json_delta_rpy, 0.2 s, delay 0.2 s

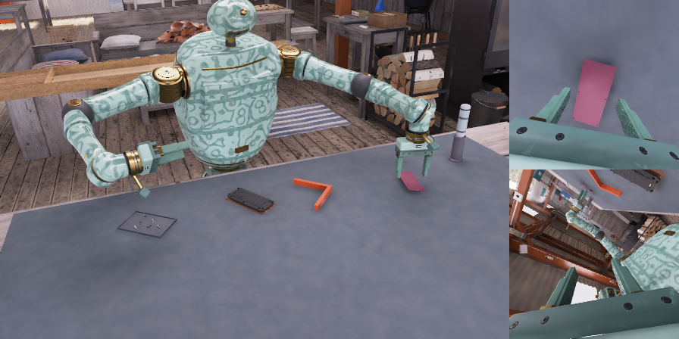R 459 -331 990, 0 100 0, -71 0 -71, 57. L 665 363 802, 0 0 -100, -45 -89 0, 77. Base. Camera 1531 -666 1503, -78 41 -47, 48 87 -5

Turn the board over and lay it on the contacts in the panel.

{}
